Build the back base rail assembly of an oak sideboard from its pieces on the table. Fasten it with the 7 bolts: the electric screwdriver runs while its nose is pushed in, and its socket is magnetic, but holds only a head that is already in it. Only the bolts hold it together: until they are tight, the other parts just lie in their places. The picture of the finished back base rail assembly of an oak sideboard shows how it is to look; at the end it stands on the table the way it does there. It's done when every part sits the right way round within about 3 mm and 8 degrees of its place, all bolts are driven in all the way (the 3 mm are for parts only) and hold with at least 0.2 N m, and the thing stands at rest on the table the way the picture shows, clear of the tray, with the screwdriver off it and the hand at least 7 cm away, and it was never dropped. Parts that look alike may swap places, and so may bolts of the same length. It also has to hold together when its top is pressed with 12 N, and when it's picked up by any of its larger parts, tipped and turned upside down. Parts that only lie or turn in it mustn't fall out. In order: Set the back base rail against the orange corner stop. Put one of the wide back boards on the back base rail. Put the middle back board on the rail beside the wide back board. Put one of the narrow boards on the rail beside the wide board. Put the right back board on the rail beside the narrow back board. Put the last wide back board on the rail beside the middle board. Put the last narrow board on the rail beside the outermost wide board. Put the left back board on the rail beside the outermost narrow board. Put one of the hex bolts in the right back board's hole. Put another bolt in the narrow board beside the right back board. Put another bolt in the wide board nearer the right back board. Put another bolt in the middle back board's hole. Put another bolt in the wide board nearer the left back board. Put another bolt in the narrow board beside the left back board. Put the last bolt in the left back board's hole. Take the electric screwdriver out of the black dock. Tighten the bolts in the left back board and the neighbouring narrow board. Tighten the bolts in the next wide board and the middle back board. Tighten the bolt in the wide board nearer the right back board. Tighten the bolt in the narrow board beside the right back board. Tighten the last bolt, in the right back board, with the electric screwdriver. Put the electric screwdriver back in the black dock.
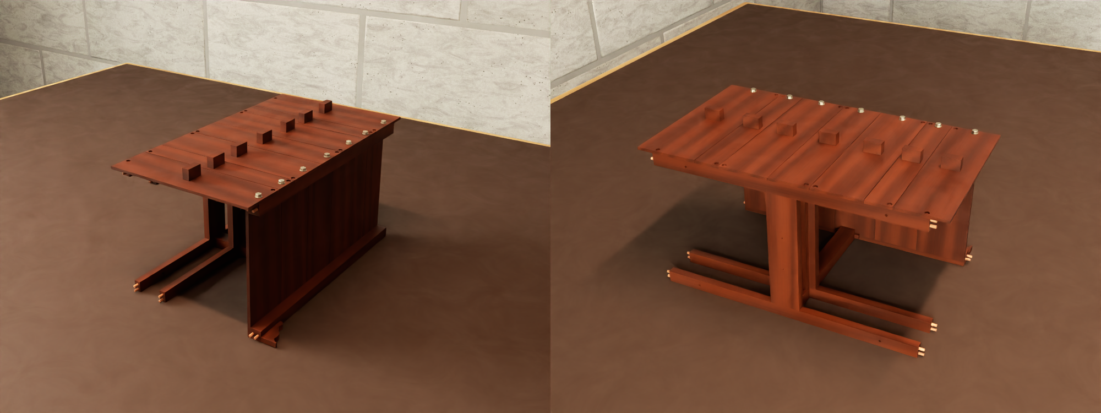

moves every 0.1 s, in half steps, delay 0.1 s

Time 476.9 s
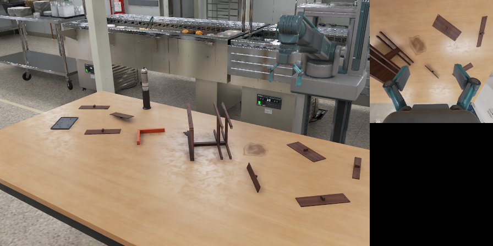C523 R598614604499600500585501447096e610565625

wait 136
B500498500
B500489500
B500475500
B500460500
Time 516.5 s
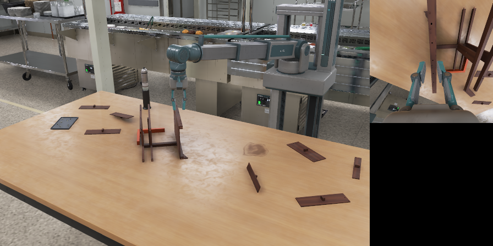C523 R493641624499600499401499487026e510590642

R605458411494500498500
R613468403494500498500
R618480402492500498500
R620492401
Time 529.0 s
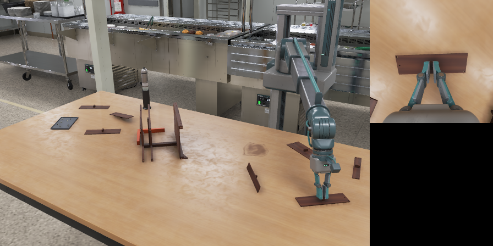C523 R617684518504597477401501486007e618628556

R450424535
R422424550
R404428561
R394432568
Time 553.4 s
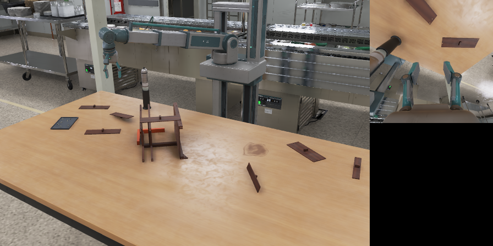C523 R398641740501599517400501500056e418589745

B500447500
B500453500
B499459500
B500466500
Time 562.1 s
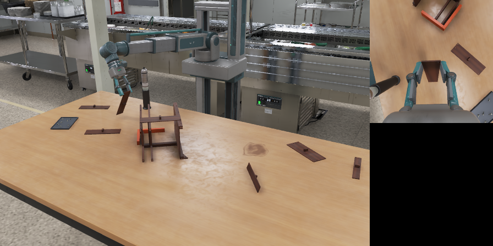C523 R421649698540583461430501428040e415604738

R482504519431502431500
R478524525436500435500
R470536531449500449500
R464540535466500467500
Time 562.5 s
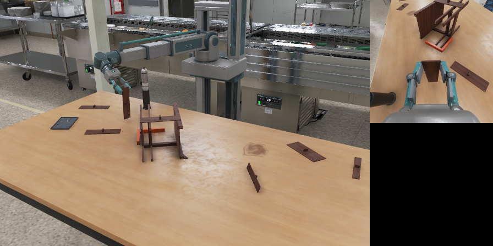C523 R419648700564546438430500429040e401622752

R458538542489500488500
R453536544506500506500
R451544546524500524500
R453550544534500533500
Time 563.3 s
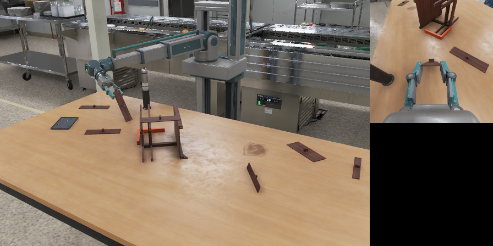C523 R405661713561551440430500429041e391630762

R470574529553500554500
R473572525555500554500
R479572521555500554504
R485570514553500554500
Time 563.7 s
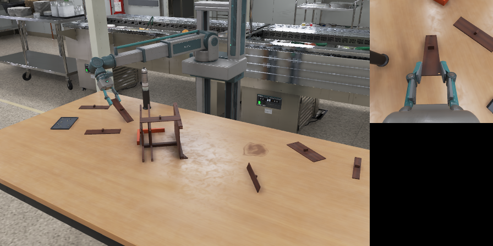C523 R401672718544579457430500429041e395626757

R491564510549500551500
R494554506543500544500
R497544503535500536500
R498532501527498529500
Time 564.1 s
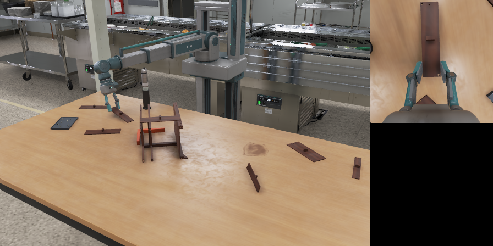C523 R399682719521596481430501429041e405626747

R500520500518498518500
hold
R500504500505500504500
R500502500
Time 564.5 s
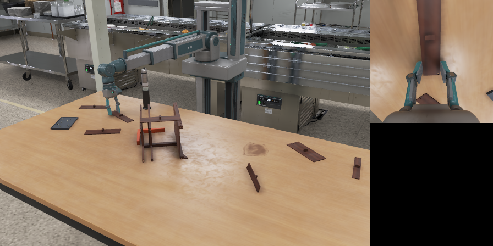C523 R398686720509599492430500429041e411628742

hold
hold
hold
R500500500500500500516
hold
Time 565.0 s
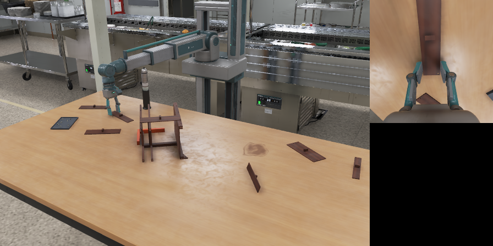C523 R398686720509599493430501429040e411628742

hold
hold
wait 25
R500490500
R498474501500498500469
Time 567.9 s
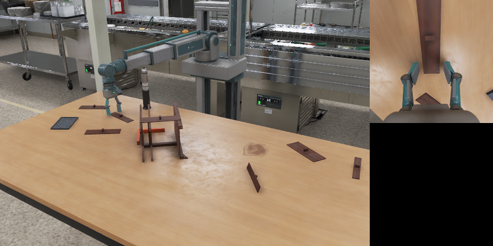C523 R398686720509599493430501429057e411628742

R475460513499490502500
R447452530501478502500
R419454546501468502500
R399460557501460502500
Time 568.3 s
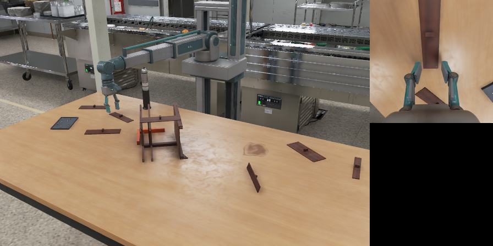C523 R396681721508599493433500426039e409624743

R390464567501456502500
R385466570501452502500
R384468573501452502500
R382468573501452504500
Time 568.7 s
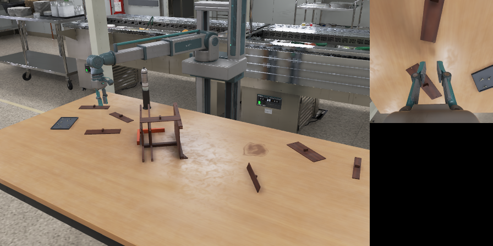C523 R380675730508600496451500413026e394619749

R381468575501452504500
R384468573501452504500
R385468570501452504500
R386466566501452504500
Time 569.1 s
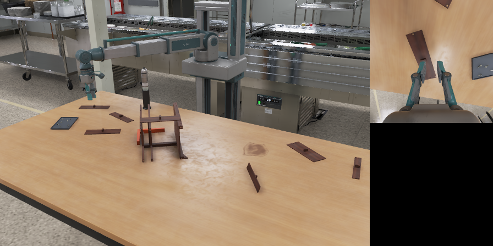C523 R362670741507600498474500403026e378614757

R388466564501452504500
R388464564501454504500
R398468561501458504500
R412474555499464502500
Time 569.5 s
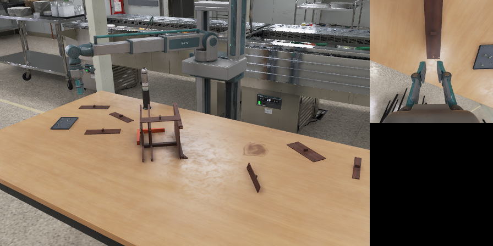C523 R345665751506600500499500400026e363610764

R438484540499474502500
hold
R484496510
hold
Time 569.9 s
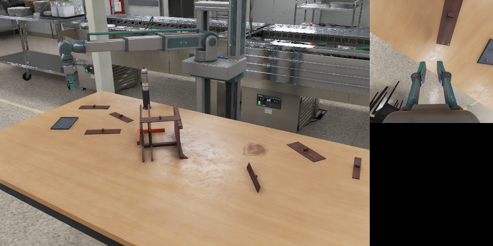C523 R333662758505600500515499401026e353607770

hold
hold
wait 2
B500504500
B500512500
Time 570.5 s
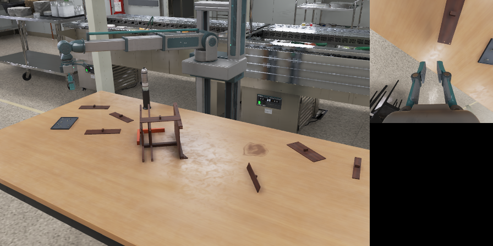C523 R333662759505600500516500401026e352606770

B500520500
B500528500
B500536500
B501543501
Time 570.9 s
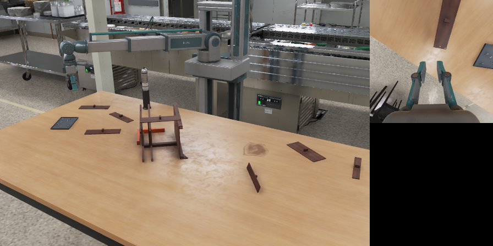C523 R339662755505600500516500401026e358606766

B501549501
B500555501
B500560500
B501565500
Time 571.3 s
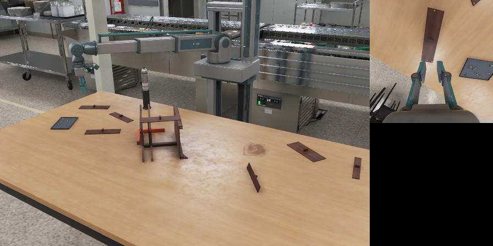C523 R356662744505600500516500401026e375606755

B501569500
B500572501
B501573501
B501574501
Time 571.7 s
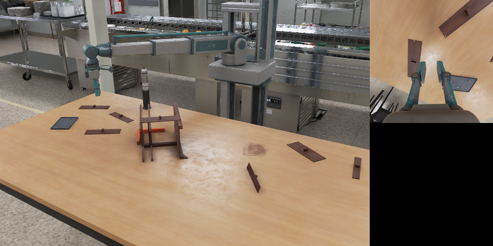C523 R380662729505600500517500401026e399606740

B501575501
B501575501
B501574500
B501571500
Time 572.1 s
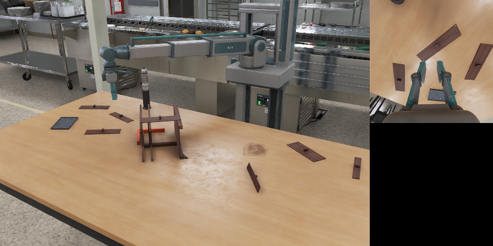C523 R403661713504600500517500401026e425606723

B501568500
B501564501
B501559501
B500553501
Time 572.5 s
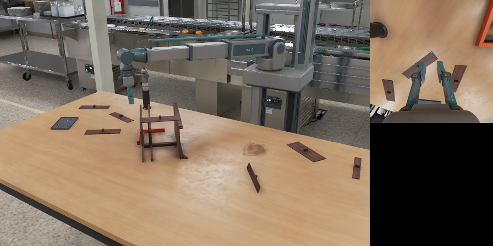C523 R430662696504600500517500401026e449606707

B500547500
B501541500
B501534500
B500527501
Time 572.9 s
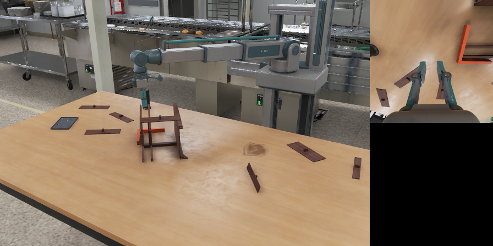C523 R447662684504600501517500401026e467606696

B500519500
B500510500
hold
hold
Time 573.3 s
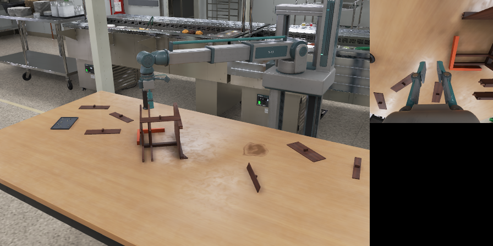C523 R455661680504600501517500401026e474606691

hold
hold
hold
hold
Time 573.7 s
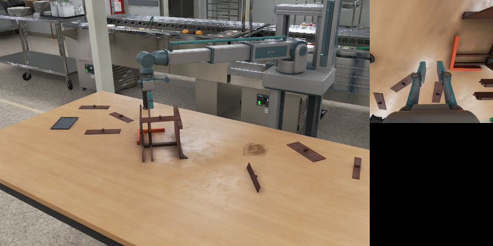C523 R454662680505600500517500401026e474606692

hold
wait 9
R484504510500494500500
R461510524499484502500
R433520542499474502500
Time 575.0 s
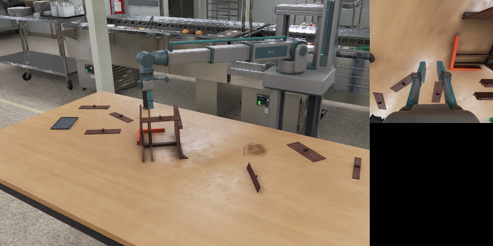C523 R454662680505600501518500402026e474606692

R407526558499464502500
R394528566499458502500
R386526572499454504500
R384526573499454504500
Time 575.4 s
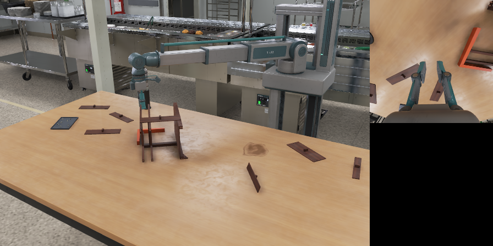C523 R440666688504600501536499407026e463609698

R384528573499454504500
R386530572499454504500
R391530571497454503500
R405526565497460503500
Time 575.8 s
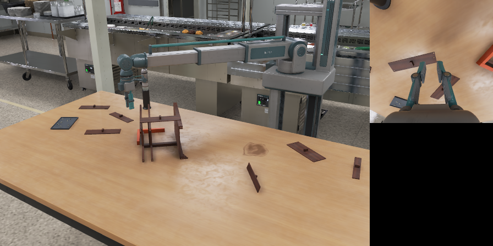C523 R423670699502600501558500418026e447613707

R425520553499468504500
R450512535499480502500
R473506519
hold
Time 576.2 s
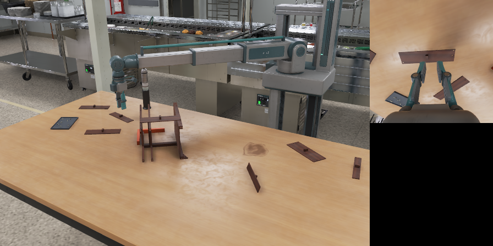C523 R412673707501600500570499429026e435616715

hold
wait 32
R500502500
R498514501
R496528501
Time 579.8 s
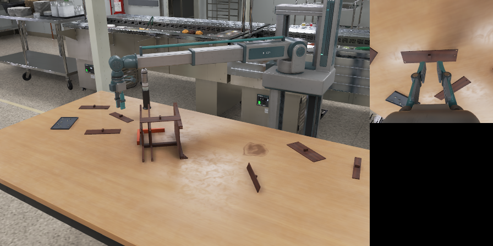C523 R411673708501600500571499430026e434616716

R493542502499498502500
R493550502
R495552503
R495546503
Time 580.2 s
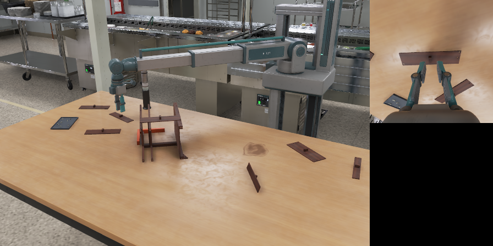C523 R410677708500600500571500430026e433621716

R498536501
R499526502
hold
hold
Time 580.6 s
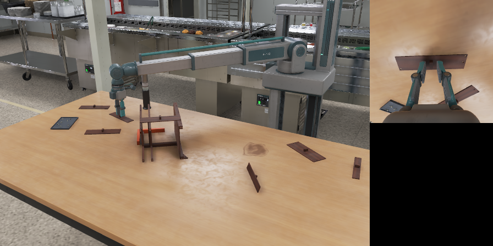C523 R409684708500600500572500430026e433627716

hold
hold
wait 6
R500500500500500500474
hold
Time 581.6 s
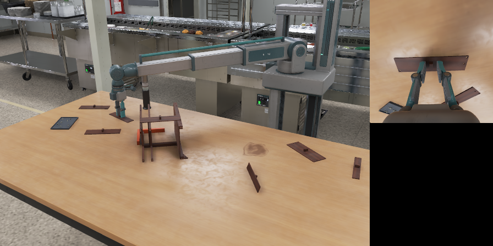C523 R410685709500600500572500430026e433627717

hold
hold
hold
hold
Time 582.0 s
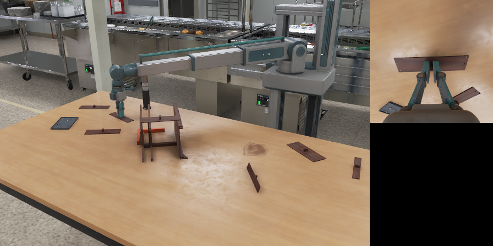C523 R410685709500600500572500430007e433627717

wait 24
R500496500
R500478500
R501452496500498500500
R508420488500494500500
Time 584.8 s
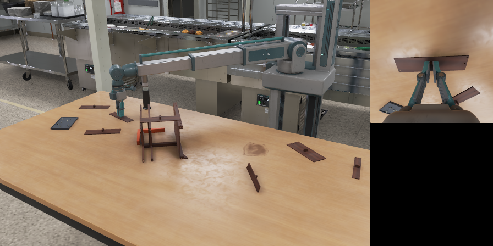C523 R410685709500600500572500430007e433627717

R518396476500488500500
R528380463500480500500
R537374448500474500500
R544372438500470500500
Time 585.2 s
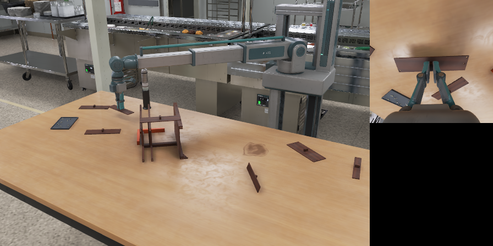C523 R411671706500600500575500434007e435615714

R549376429500468500500
R554378425500468500500
R559384417500468500500
R566394407500468500500
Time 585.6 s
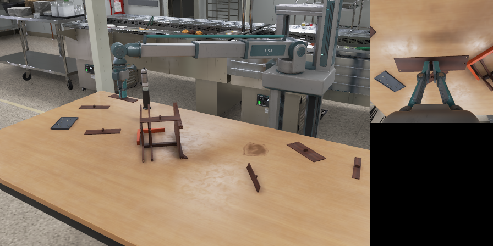C523 R418652696500600500585500447007e442597705

R572406401500468500500
R579426392500468500500
R582442387500468500500
R584462381500468500500
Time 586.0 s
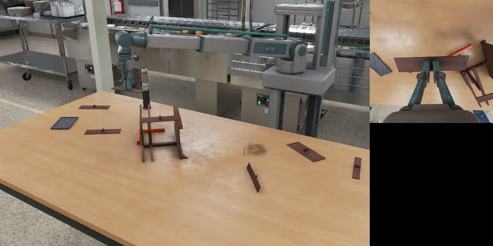C523 R429637681499600500592501462007e451584692

R585476377500468500500
R588490376500468500500
R590498375501468498500
R593504373499468498500
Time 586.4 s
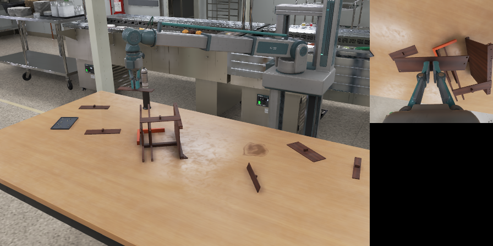C523 R441632663499600500598501478007e463579676

R593508372498468499500
R591512373498470499500
R588516374500470500500
R587522378500470500500
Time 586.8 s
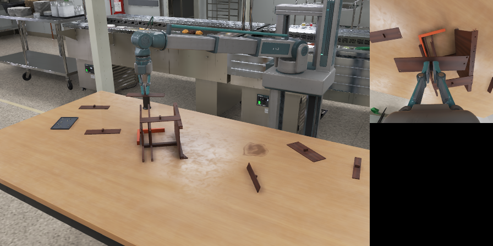C523 R455633644500600500600500495007e475580659

R582528387500472500500
R564540413500478500500
R543550442498484499500
R522550469
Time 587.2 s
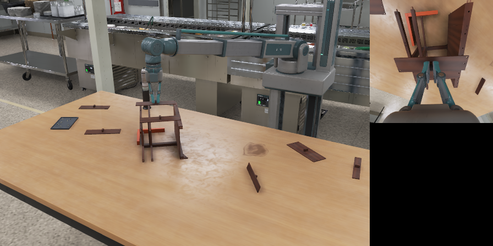C523 R468637626500600500600500509007e487584643

R510542486
R506526495
hold
R500506500
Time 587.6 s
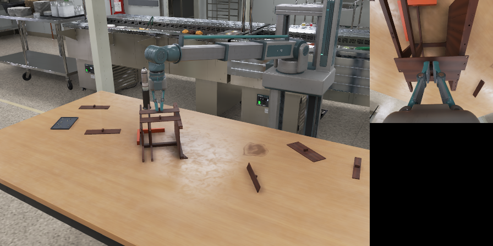C523 R471643623500600499599500513007e489590640

hold
hold
hold
hold
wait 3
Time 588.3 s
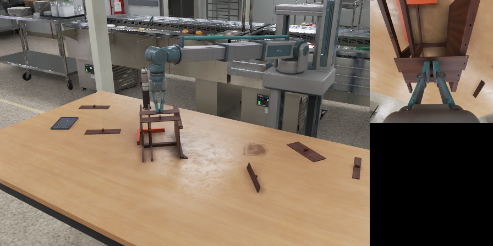C523 R471644623500600499599500513007e489591640

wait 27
R501504498
R501508496
R502510494502500501500
R502512494
R501512496
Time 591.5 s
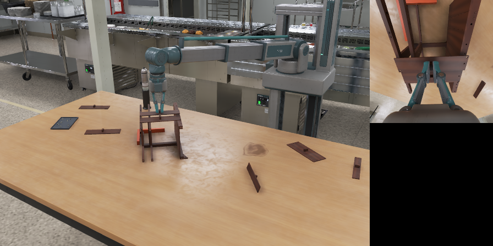C523 R471645622500600500599500513007e489591639

R501510498
R500510500
R500508500
R500508500
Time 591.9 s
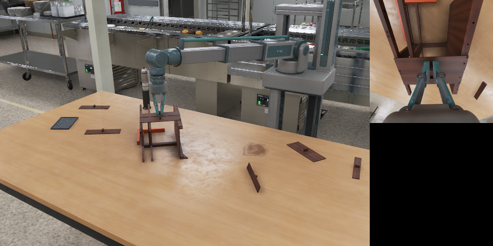C523 R471647622500600500599500513007e489593639

hold
hold
hold
hold
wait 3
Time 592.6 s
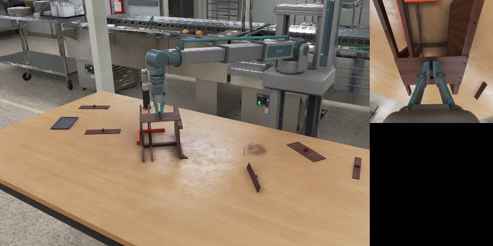C523 R471647622500600500599500513007e489593639

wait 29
R499506502500500500519
R500504500
R500502500
R500498500
hold
